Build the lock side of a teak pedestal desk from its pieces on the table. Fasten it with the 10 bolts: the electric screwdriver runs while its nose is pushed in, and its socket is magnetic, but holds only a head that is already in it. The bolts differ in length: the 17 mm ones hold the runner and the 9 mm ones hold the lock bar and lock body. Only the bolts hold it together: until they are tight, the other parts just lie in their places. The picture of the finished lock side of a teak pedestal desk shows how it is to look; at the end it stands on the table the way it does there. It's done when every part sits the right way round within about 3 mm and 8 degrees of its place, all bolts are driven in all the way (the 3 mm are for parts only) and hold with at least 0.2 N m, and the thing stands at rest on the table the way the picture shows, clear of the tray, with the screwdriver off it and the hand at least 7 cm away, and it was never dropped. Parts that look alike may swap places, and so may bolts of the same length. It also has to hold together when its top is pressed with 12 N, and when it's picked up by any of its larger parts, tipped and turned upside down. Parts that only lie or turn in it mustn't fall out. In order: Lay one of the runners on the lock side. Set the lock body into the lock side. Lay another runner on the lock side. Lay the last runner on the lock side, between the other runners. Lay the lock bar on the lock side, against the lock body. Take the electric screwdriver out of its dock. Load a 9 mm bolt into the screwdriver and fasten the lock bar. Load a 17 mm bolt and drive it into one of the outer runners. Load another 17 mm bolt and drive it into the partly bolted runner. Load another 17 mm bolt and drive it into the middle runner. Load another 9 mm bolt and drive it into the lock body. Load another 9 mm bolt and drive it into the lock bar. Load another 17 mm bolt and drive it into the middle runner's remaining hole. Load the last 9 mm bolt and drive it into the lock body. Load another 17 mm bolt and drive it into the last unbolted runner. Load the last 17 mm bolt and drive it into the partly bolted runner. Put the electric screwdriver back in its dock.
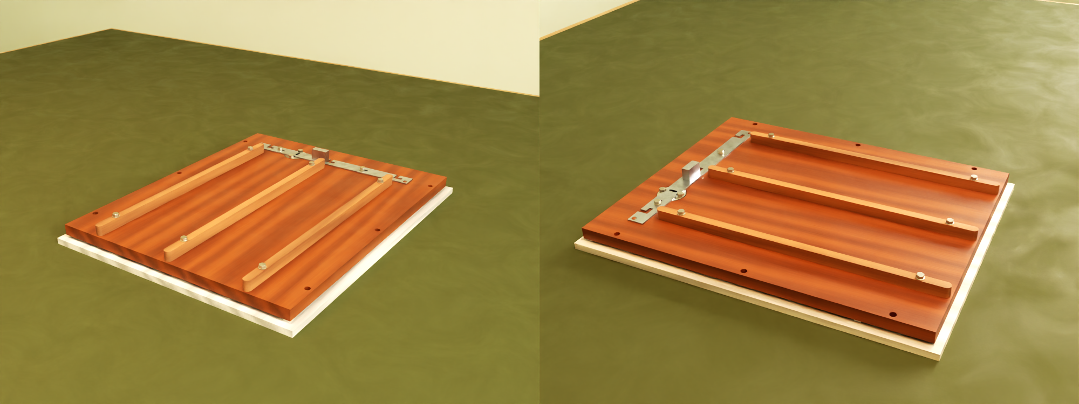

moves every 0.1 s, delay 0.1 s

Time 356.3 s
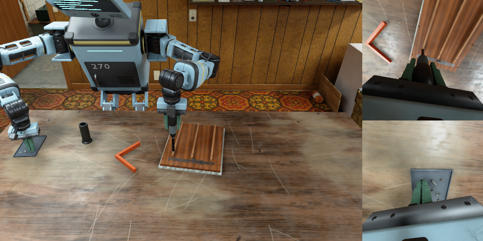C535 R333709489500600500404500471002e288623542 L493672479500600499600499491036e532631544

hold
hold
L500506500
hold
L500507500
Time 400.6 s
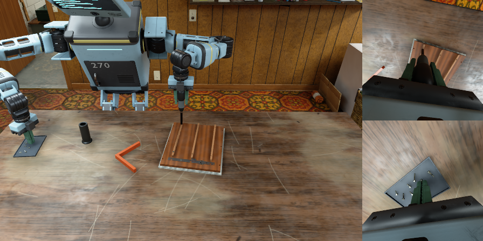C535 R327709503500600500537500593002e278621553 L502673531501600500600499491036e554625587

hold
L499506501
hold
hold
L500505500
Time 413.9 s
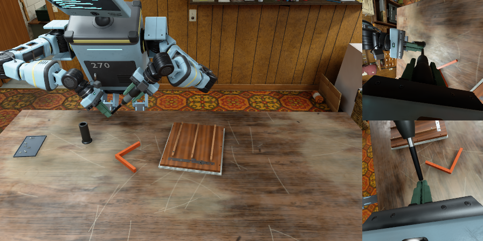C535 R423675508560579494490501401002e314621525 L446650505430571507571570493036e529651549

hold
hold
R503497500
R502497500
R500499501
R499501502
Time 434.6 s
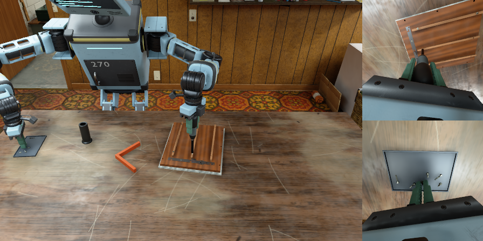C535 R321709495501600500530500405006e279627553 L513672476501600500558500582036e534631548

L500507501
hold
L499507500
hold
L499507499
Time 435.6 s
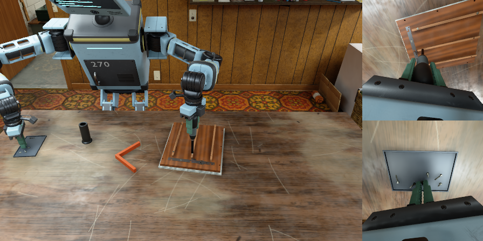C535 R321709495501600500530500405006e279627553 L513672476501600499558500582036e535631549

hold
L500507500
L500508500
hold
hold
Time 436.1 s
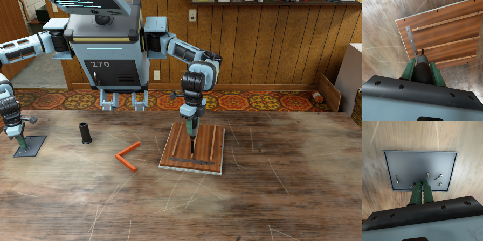C535 R321709495501600500530500405006e279627553 L513672476501600499558500582036e535631549

hold
hold
hold
hold
hold
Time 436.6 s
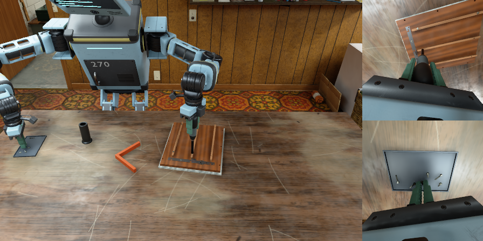C535 R321709495501600500530500405006e279627553 L513672476501600499558500582036e535631549

hold
L500508500
hold
hold
hold
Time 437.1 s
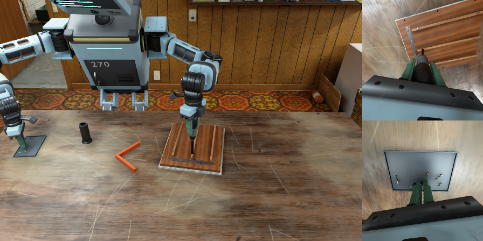C535 R321709495501600500530500405006e279627553 L513672476501600499558500582036e535632549

hold
hold
hold
hold
L500508500
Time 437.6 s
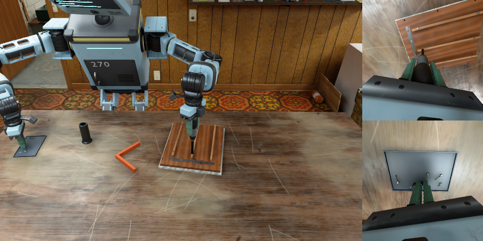C535 R321709495501600500530500405006e279627553 L513673476501600499558500582036e535632549

hold
hold
hold
hold
hold
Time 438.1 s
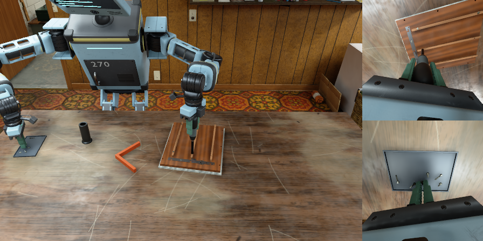C535 R321709495501600500530500405006e279627553 L513673476501600499558500582036e535632549

hold
hold
L500508500
hold
hold
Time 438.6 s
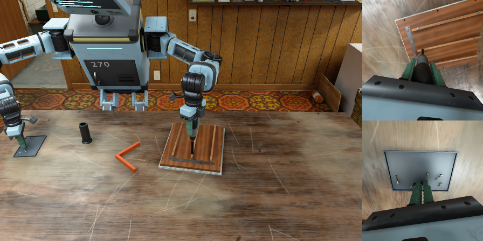C535 R321709495501600500530500405006e279627553 L513673476501600499558500582036e535632549

hold
hold
hold
hold
hold
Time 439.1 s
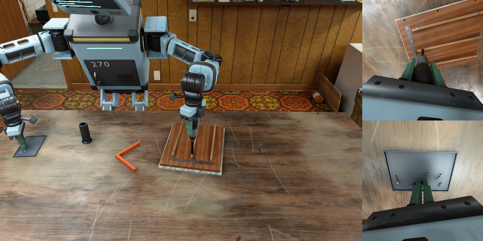C535 R321709495501600500530500405006e279627553 L513673476501600499558500582036e535632549

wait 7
Le497513499
hold
hold
hold
hold
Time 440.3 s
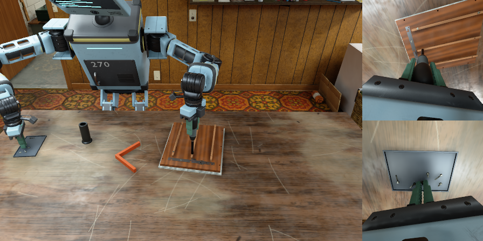C535 R321709495501600500530500405006e279627553 L513673476501600499558500582036e534634548

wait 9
R500500499 L500507500
R501498499 L500505500
R502495500 L500503500
R505493503 L500501500
R509495506 L500500500
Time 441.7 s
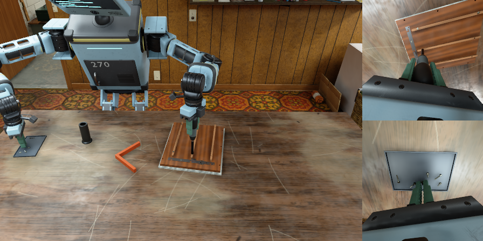C535 R322707496501600500530500405006e278626554 L513673476501600500558500582036e534634548

R513498508 L499500500
R515501509 L500501499
R510504506 L500501500
R504505503 L501500500
R501505501 L500500501
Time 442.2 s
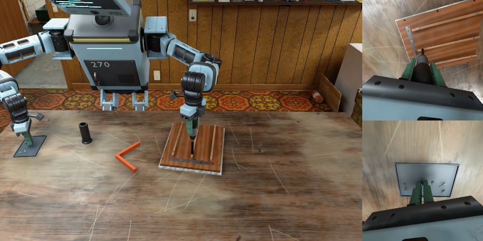C535 R328708499500600500530500405006e279627553 L514672476500600500558500582036e534634548

R500504501500500500515 L499499501
R500502500500500500506
L499498500
L499497499
hold
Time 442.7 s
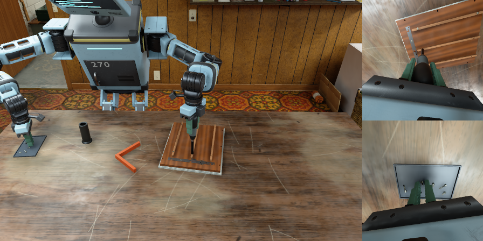C535 R328709499500600500530500405012e279627553 L513672476501600500558499582036e534634548

R497500500 L500496500
R496500500
R497501500 L499495501
L499497501
R499501500
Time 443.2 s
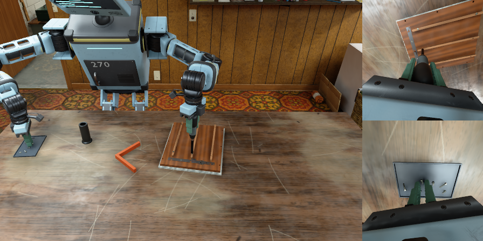C535 R327709499501600500530500405012e279627554 L513671476500600500558500582036e534634548

hold
hold
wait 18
R500500500500500500488
hold
hold
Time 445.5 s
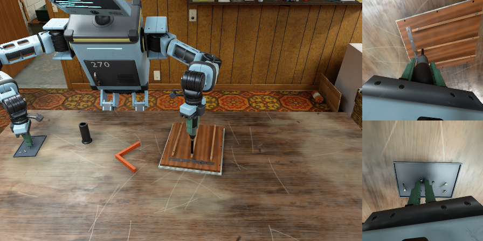C535 R326709499500600500530500405002e279627554 L513671476500600500558500582036e534634548

hold
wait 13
L500498500
R500497500 L499494500
R501493500 L496489502500502501500
R502487501e499492501 L490486505500505504500
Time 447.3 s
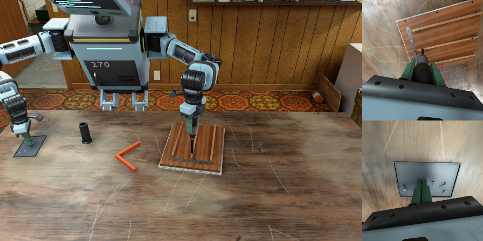C535 R327708499500600500530500405002e278627554 L513669476500600500559500581036e534633548

R504481501500501499500 L482484508500508506500e503492502
R508475500500502497500 L474485511500512509500
R511469500500503496500 L467486515500515511500
R516461501500505494500 L459487519499518514500e505500505
R523459503500505493500e498486502 L453487522497521516500
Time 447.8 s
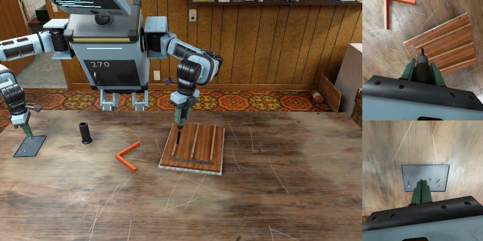C535 R332692499507600500525498403002e277621555 L497662483482598501575513564036e536631550

R529464505500505492500 L452487524496522517500
R535472505500506492500 L453487523495521518500
R542483506500506492500 L453487521494520518500
R546491506500505492500 L453486521493520518500
R547497505501505492500e515499482 L452486521491520518500
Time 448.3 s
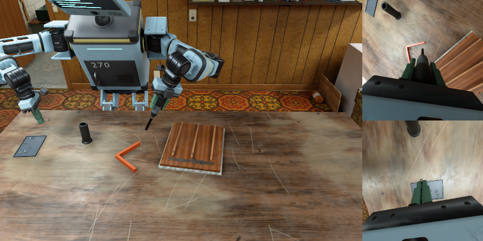C535 R352679503521598498514495401002e280618551 L471655495452588504585545528036e537636552

R548499503501505493500 L454488520490518517500
R550499503500505493500 L459490518491515515500e494517499
R552499505500505492500 L464494516492513513500
R553498505501505491500 L470495512493510511500
R553500506501506491500e525503479 L477497509495507508500
